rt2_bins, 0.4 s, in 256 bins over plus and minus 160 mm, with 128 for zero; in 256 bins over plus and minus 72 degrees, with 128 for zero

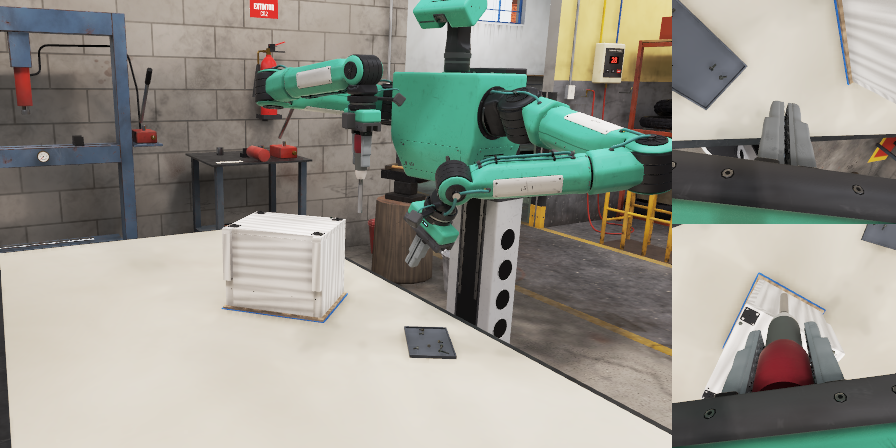R 450 80 360, -1 0 -100, 24 97 0, 36. L 473 295 172, 2 -48 -88, 3 -88 48, 2. Base. Camera 1371 1210 559, -58 -78 -24, -80 60 2

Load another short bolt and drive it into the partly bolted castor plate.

0 124 126 121 128 128 132 193 119 72 136 109 167 169 255 128 128 128
